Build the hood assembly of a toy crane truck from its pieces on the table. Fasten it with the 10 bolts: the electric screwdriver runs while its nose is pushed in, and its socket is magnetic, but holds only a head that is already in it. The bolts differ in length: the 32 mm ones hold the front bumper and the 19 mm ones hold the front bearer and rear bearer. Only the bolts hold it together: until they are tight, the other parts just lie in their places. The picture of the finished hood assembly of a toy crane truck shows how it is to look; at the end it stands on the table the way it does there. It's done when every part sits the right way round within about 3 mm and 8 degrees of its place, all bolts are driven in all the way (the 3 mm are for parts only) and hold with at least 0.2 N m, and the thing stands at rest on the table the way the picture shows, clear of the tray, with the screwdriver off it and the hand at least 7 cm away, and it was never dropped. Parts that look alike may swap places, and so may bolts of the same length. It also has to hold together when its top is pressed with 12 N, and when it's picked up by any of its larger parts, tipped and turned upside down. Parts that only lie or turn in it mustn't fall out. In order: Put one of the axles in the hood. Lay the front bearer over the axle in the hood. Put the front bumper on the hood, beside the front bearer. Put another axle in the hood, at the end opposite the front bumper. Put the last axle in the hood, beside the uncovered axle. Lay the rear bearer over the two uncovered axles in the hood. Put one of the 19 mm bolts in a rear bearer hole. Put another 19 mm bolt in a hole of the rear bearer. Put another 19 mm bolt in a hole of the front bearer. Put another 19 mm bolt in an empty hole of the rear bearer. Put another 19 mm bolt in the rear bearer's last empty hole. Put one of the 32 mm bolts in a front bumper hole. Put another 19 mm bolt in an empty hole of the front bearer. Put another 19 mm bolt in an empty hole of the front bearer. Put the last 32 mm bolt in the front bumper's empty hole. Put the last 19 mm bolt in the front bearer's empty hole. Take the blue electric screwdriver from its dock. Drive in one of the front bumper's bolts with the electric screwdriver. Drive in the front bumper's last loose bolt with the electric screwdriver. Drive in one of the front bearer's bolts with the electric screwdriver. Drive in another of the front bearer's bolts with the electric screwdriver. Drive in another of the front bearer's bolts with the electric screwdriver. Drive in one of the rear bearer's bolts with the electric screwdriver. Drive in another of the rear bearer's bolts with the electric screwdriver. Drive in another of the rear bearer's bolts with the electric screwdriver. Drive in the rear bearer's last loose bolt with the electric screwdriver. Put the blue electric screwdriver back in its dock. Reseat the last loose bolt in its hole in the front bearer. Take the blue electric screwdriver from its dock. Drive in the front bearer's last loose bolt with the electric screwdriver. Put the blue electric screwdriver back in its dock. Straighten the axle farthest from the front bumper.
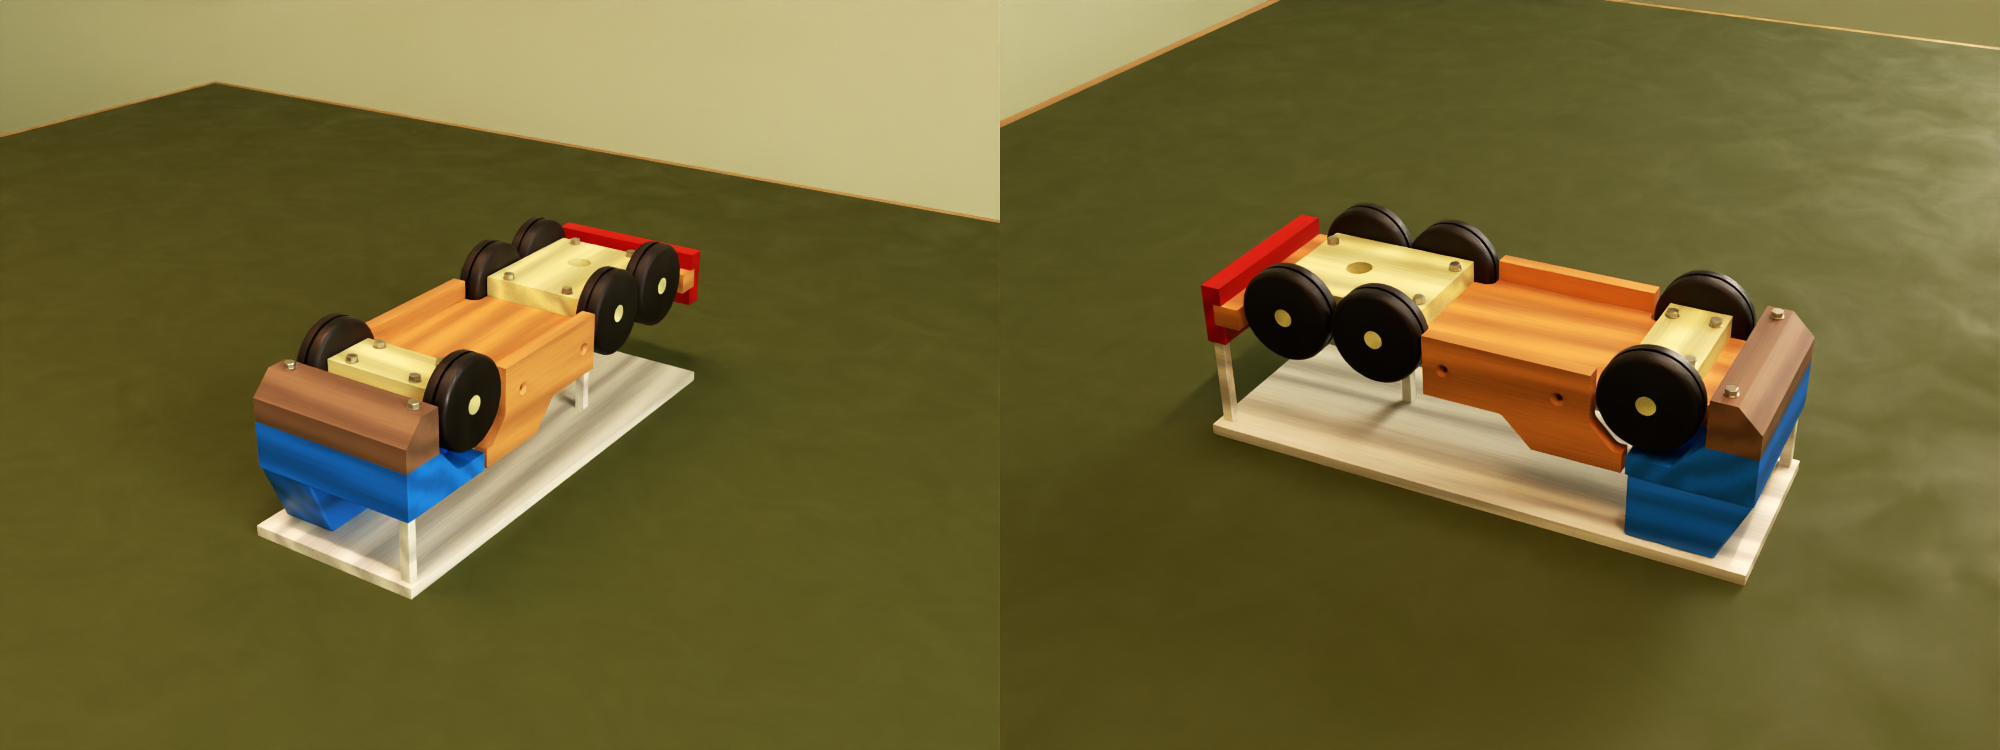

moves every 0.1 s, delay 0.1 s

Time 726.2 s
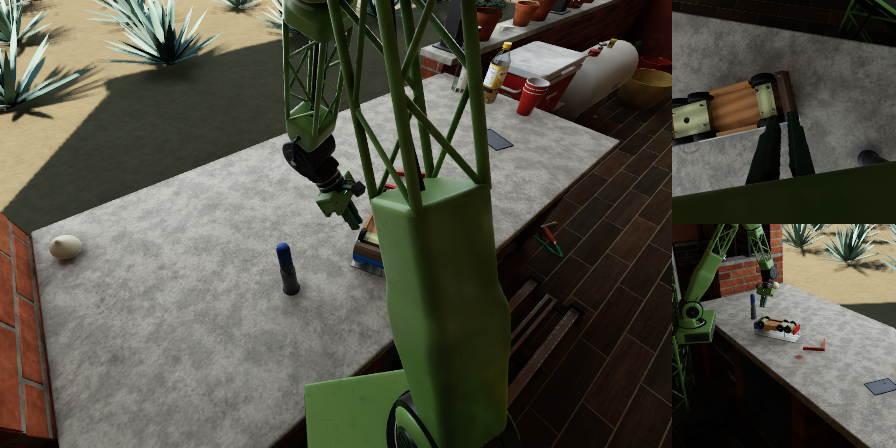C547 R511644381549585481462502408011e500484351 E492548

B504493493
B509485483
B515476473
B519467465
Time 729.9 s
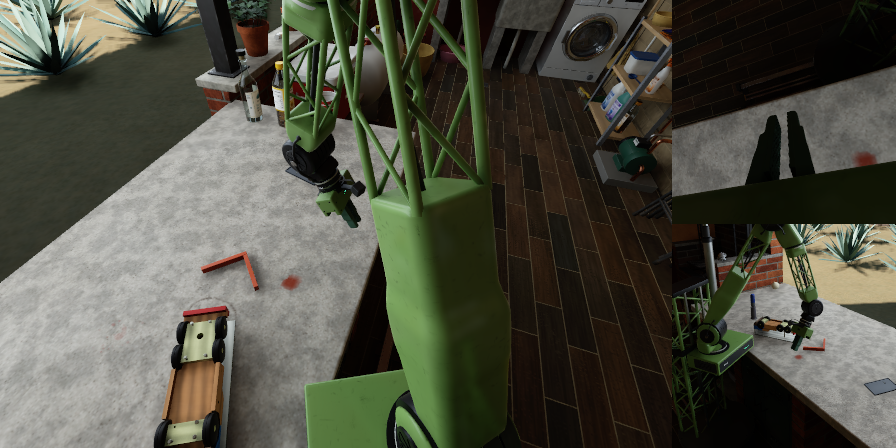C547 R509646386546589491468507406011e501483350 E492548

R482509545516484515500
R477508551517485520500
R475506554516489525500
R474504552513495529500
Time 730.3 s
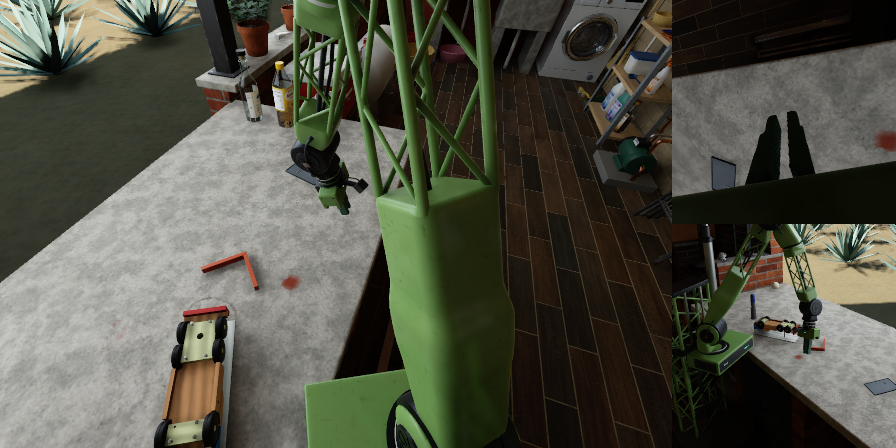C547 R500649406521596519485522404011e506483352 E492548

R474502549510502532500
R476500549509505531500
R477498549506505527500
R476497549505500525500
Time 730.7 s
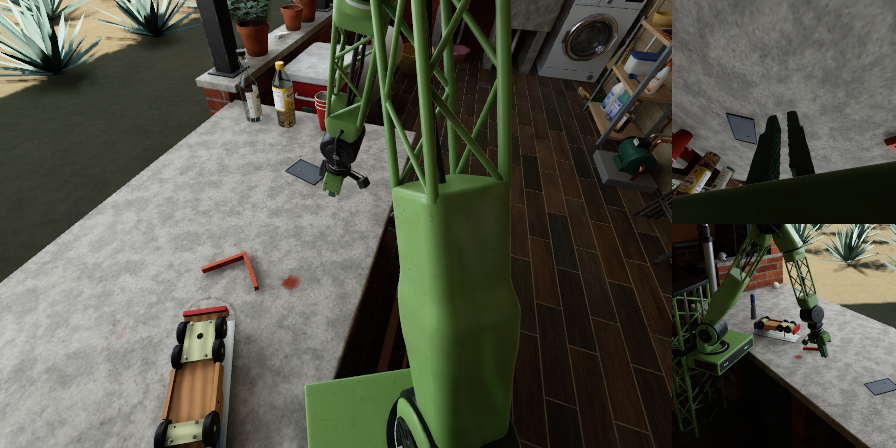C547 R487651429477591533469525408011e515487362 E492548

R474497550505492526500
R474498551504485526500
R474499548503480525500
R476499544502476523500
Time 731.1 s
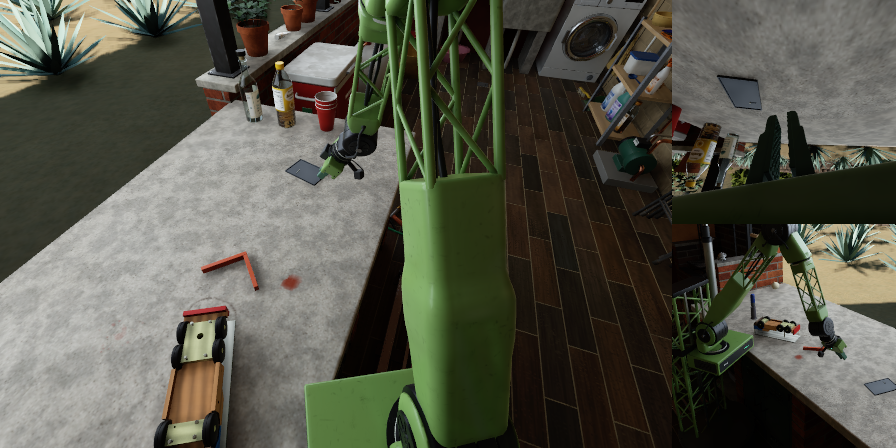C547 R477650448444577530476520405011e522499380 E492548

R479499542500474521500
R480501540499472518500
R482504537498471515500
R484506533497470511500
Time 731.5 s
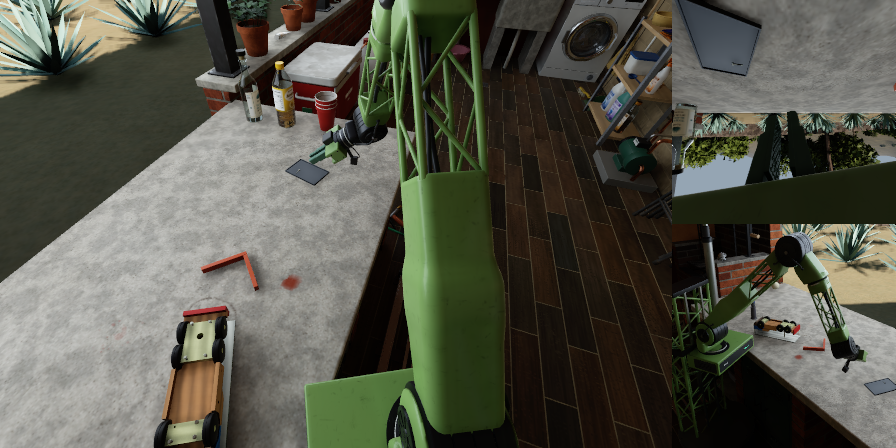C547 R467650465418558501510517402011e526520402 E492548

R488509531498471506500
R490511529498472503500
R491515527497474500500
R493518527498476497500
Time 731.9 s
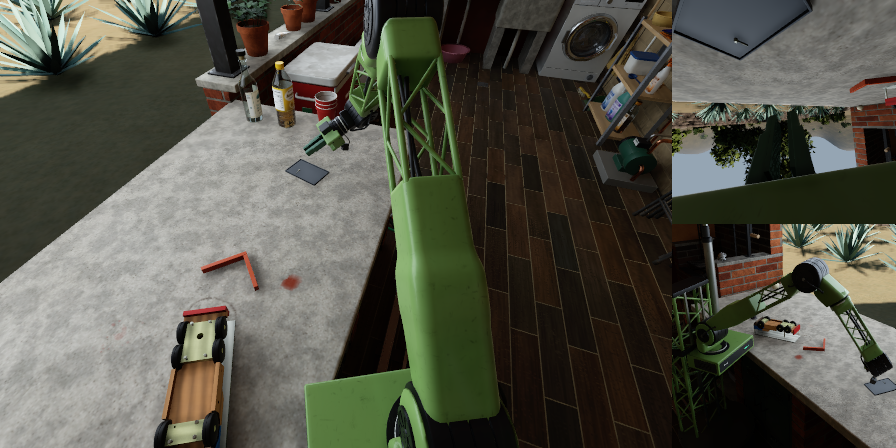C547 R462654478422551463550514414011e521545419 E492548

R494522526498478495500
R495529524498480493500
R495535521498483493500
R496534515498488494500
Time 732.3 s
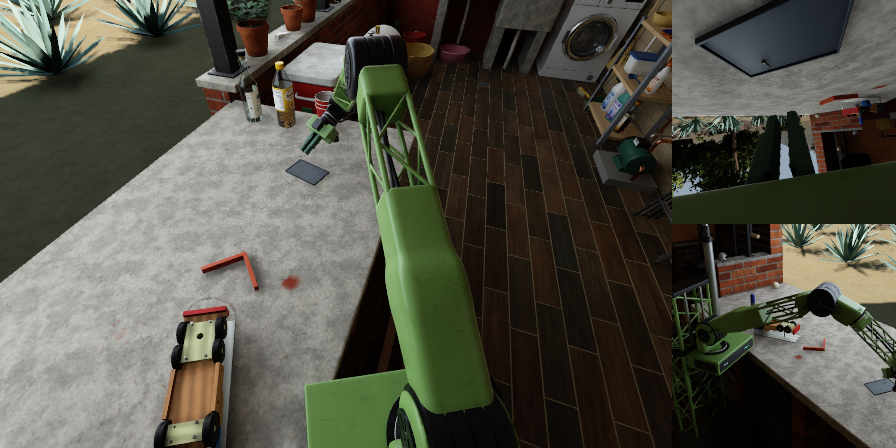C547 R460664489443556440575506435011e512572430 E492548

R497531509498493496500
R498522503498497498500
R500513501
R501505500
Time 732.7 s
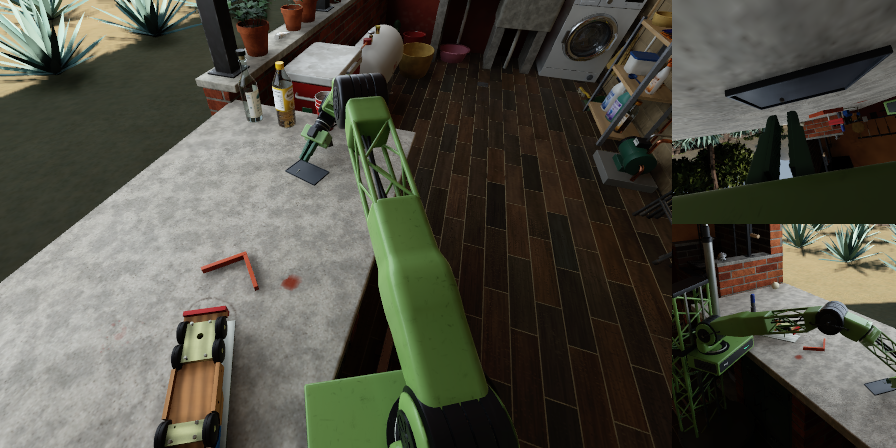C547 R459676492452557433581500442011e509585434 E492548

hold
R500501500
hold
hold
hold
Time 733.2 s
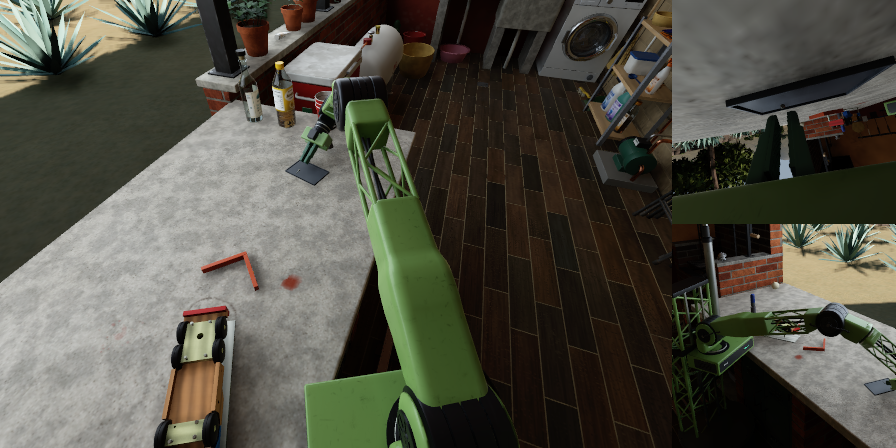C547 R459677492452557433581500442011e509586434 E492548

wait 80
R498500498
R496501495
R493503491
R491505488
R490504487500499500500
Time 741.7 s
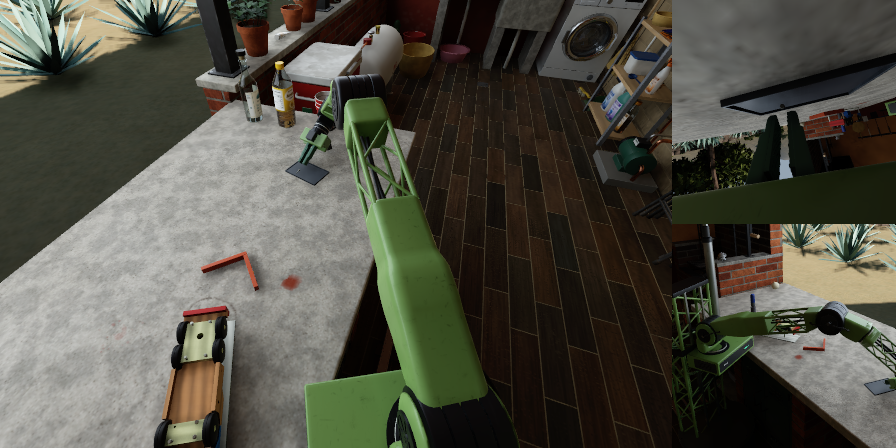C547 R456678488452557433581500442011e507583433 E492548

R492504489
R495505494
R498506498
R499506500
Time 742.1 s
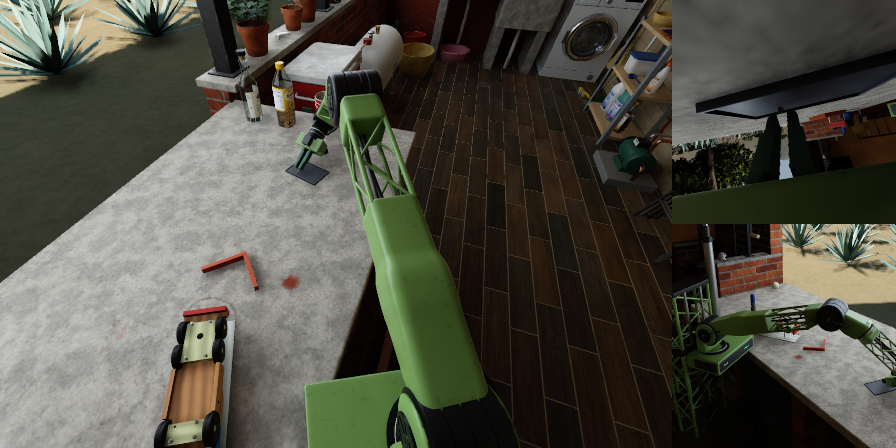C547 R454680485453557433582500442011e505582433 E492548

R500505500
hold
R500501500500500500495
R500501500500500500494
